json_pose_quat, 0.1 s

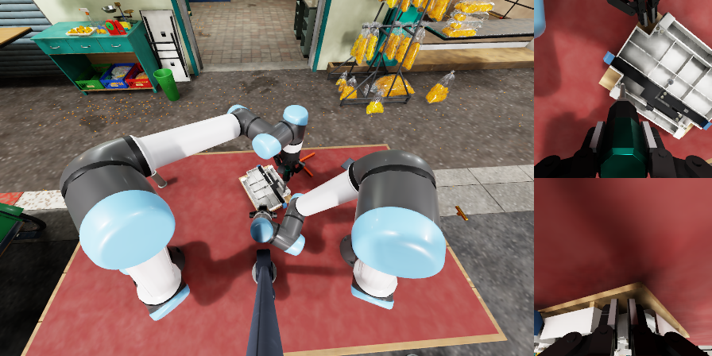R 261 -10 33, 58 -5 -81, 8 100 0, 8. L 365 -123 227, -2 0 -100, 50 86 -1, 33. Camera -89 -5 852, 56 -4 -83, -6 -100 0
{"right": {"position": [0.261, -0.010, 0.033], "rotation": [0.305, 0.039, 0.951, -0.012], "gripper": 0.008}, "left": {"position": [0.365, -0.123, 0.227], "rotation": [0.010, -0.261, -0.965, 0.001], "gripper": 0.033}}

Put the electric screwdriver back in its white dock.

{"right": {"position": [0.262, -0.011, 0.029], "rotation": [0.303, 0.039, 0.952, -0.012], "gripper": 0.009}, "left": {"position": [0.365, -0.123, 0.222], "rotation": [0.008, -0.261, -0.965, 0.002], "gripper": 0.000}}
